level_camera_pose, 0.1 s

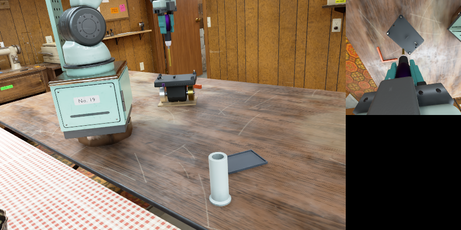R -35 93 1313, -1 100 0, -70 0 -71, 35. Camera 408, -4 35 94, 99 10 0
R491523578499600500430500429035

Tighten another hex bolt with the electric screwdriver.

R503521576500600500430500429000
